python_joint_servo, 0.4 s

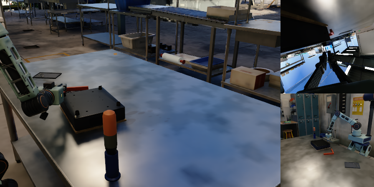R joints 66 56 10 106 64 81 22, 452 -172 113, 62 77 -15, -78 62 1, 6. Torso joints 282. Base. Camera 83 -1257 532, 55 74 -38, 80 -59 -1
arm.servo_j([1.152, 0.976, 0.180, 1.842, 1.120, 1.418, 0.379])
arm.gripper.move(0.006)
torso.move(0.282)
base.move(0.000, 0.000, 0.000)

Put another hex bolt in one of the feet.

arm.servo_j([1.152, 1.000, 0.176, 1.830, 1.117, 1.413, 0.366])
arm.gripper.move(0.000)
